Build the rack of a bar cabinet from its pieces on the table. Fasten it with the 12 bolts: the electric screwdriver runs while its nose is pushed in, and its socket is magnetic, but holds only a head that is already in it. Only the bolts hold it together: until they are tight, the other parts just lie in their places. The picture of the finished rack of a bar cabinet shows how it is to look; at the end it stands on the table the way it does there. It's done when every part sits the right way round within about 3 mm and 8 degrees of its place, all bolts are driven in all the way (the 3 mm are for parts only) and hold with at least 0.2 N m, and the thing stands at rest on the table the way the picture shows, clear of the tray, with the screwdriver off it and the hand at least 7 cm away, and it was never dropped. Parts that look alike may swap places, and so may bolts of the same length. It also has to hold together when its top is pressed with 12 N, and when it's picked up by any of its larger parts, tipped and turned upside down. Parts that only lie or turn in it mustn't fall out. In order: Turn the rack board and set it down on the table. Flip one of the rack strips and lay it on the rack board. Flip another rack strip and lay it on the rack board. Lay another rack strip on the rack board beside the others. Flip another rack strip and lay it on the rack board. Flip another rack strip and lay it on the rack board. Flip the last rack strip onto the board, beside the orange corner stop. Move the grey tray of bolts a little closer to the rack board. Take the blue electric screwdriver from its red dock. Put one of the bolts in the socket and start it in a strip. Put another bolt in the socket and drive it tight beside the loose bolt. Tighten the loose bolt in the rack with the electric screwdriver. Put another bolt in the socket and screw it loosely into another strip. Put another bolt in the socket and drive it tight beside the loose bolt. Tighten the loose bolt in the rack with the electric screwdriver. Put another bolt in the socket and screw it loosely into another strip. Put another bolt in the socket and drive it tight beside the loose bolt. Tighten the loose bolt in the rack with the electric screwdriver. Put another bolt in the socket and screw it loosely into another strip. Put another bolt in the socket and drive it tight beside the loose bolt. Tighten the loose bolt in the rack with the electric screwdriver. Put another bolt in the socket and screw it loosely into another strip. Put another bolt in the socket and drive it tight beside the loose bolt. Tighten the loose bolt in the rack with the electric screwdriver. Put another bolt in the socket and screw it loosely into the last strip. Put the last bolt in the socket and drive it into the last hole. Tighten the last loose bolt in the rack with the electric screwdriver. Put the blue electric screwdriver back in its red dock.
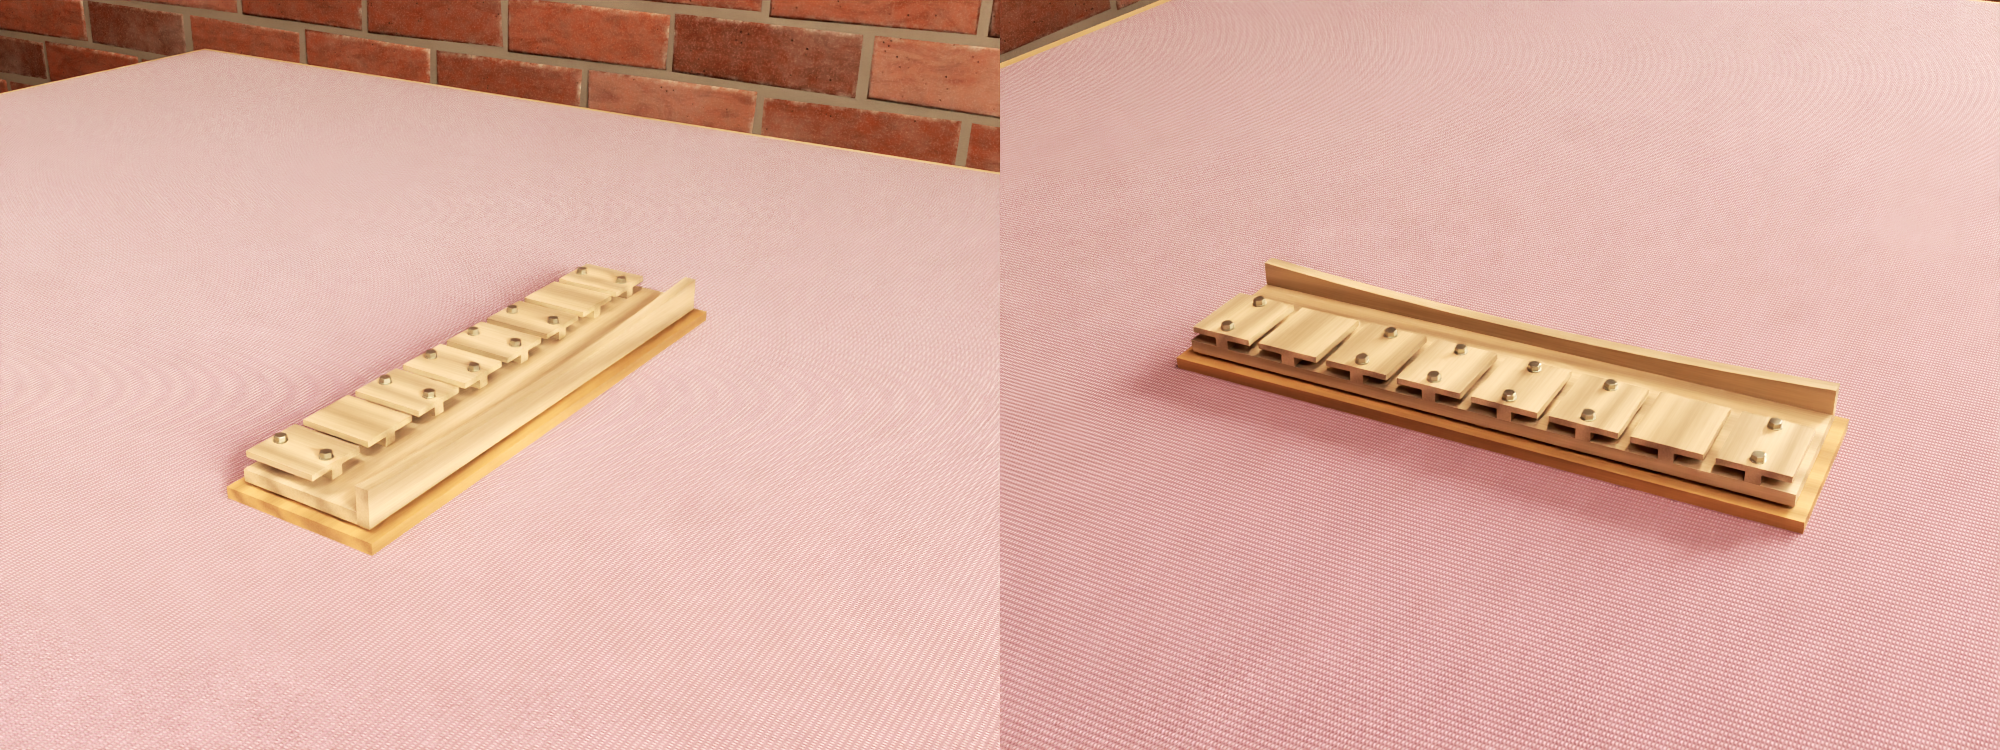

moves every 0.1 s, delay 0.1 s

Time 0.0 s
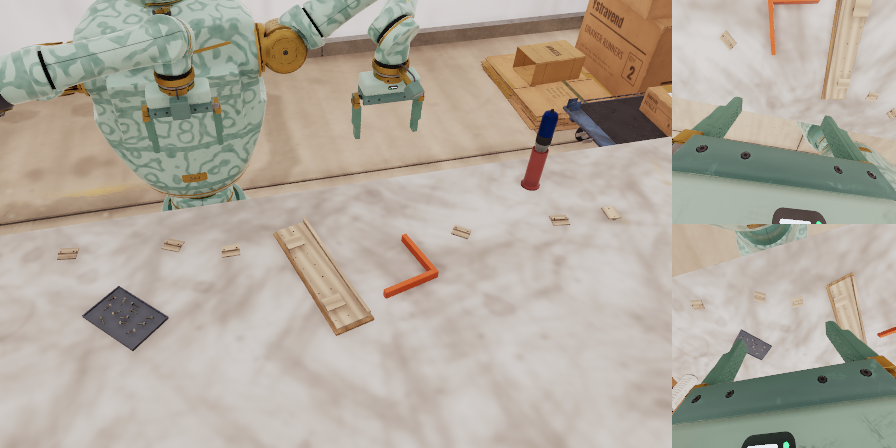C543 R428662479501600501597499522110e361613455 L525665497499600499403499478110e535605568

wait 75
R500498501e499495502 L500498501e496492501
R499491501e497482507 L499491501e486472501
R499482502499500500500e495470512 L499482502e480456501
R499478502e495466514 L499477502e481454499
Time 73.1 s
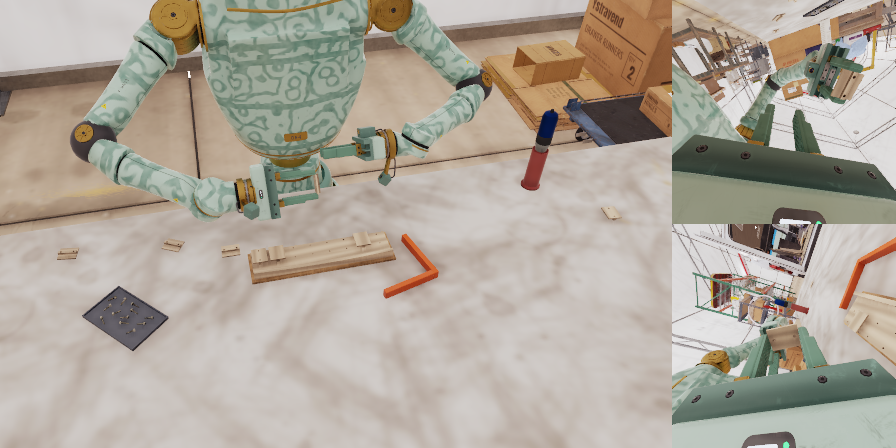C543 R492688485598500522511587452040e374673502 L493687510403500476521450416026e591686581

B500549500
B500550500
B500549500
B500543501
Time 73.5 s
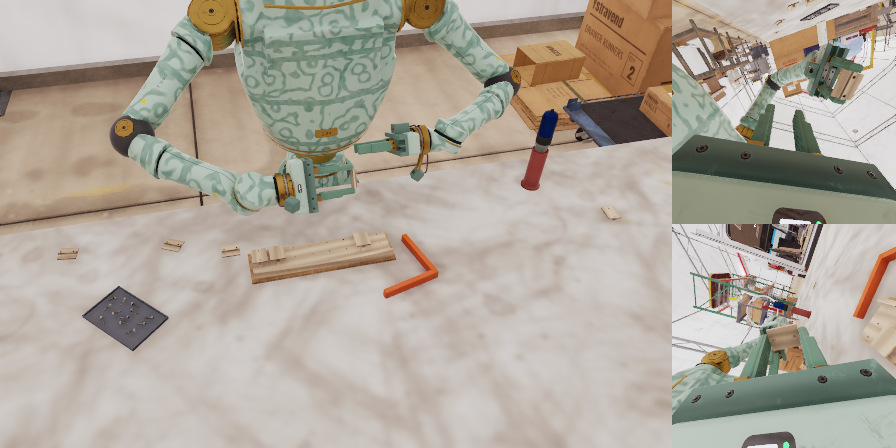C543 R512688490597501522510587452040e394673507 L513687515403500476521450416026e610686586

B500534501
B500522500
hold
hold
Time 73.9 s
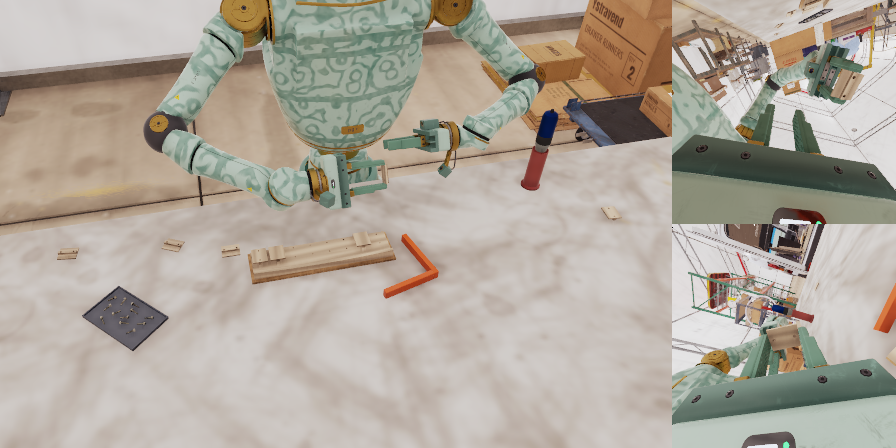C543 R527688493597501522510587452040e408673510 L528687518403500476521450416026e625686589

hold
hold
hold
hold
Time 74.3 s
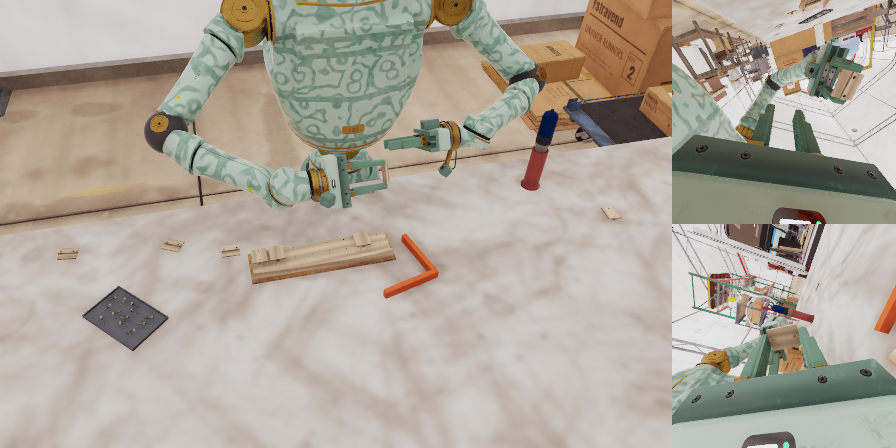C543 R527688493597500522511587452040e409673510 L528687518403500476521450416026e625686589

hold
hold
hold
hold
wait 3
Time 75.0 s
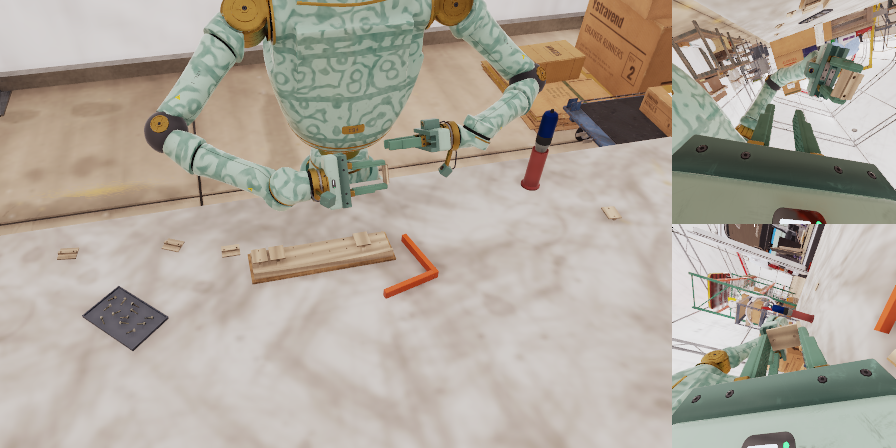C543 R527688493597501522511587452040e408673510 L528687518403500476521450416026e625686589

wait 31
L500499500500500500532
R497502499497500502500 L503491500501500498500
R494504497494500505500 L508481500503500495500
R489507496491499509500 L514471500505500491500
R485509495488499512500 L519462501506500488500
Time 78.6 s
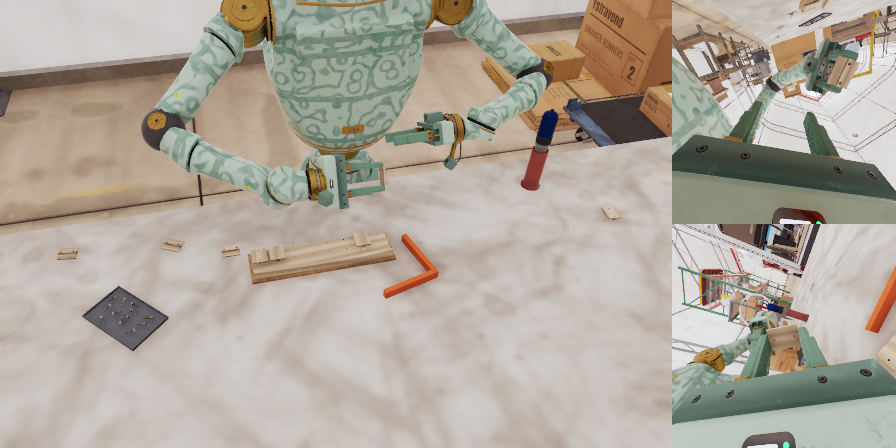C543 R525689492597507522506584447040e407671509 L530682518403506476518452414058e628682588

R484510494487499513500 L523459501507499487500
R484510494486498513500 L528459499507499487500
R484510494486497514500 L535468497507499487500
R483510494487496514500 L542477496507499488500
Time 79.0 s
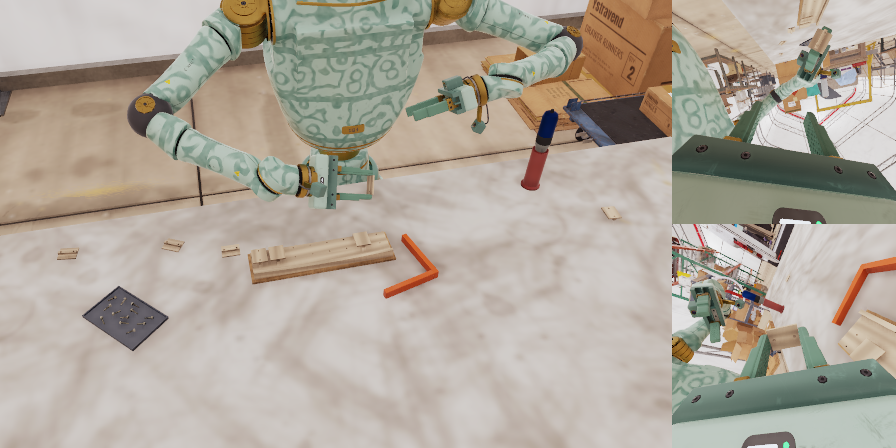C543 R518694490593529521493572431040e403661507 L541665518407527477510458410058e640660584

R483510495487495514500 L547488496507499488500
R483510494487495514500 L550497496507499487500
R483510494488495513500 L551504496507499487500
R483510494488494514500 L552509495507498487500
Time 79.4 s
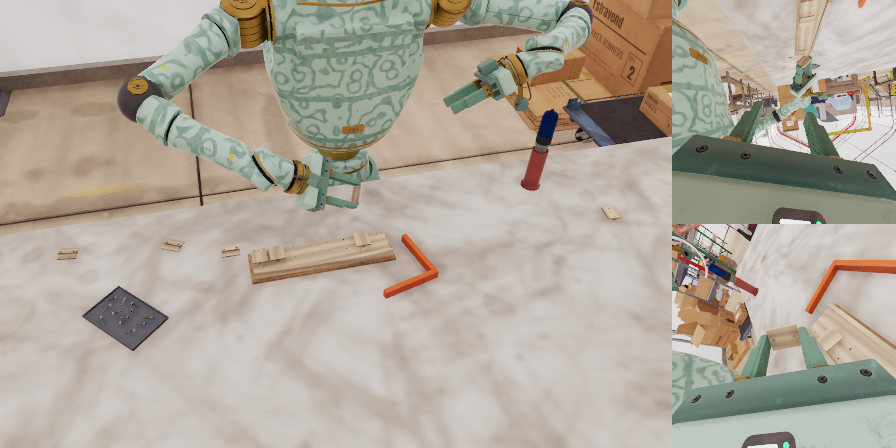C543 R511699487584551519485555418040e401650505 L562661516414547478505466406058e644646590

R483509494488494514500 L551512495507498487500
R482509493489494514500 L552513495507498487500
R481510493489493514500 L552514495506498487500
R482510493490492514500e506481494 L551517496506498487500
